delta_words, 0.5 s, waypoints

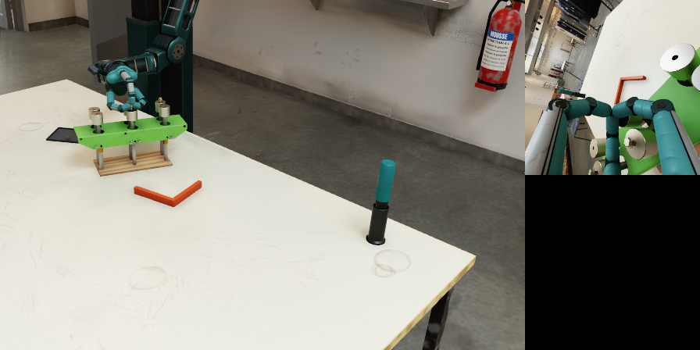R -330 623 1566, 45 40 -80, -20 91 35, 3, tips 0 -11 135, 8 5 135, -8 5 135. Base. Camera 1572, 2 46 89, 100 -5 0

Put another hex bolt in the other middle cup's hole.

R down 1 near 1 tipnear 4 tipright 2 close 3t500508494i493492493m507492493 B500500500
